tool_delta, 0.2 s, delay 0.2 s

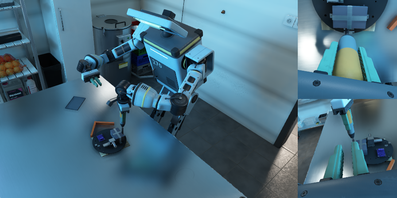R -280 858 1281, 62 19 -76, -77 0 -63, 15. L -108 943 1068, -3 100 -2, -33 1 94, 34. Base. Camera 1113, 3 60 80, 100 -5 0

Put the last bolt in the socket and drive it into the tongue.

R500500500 L500500499500501500466 B500500500
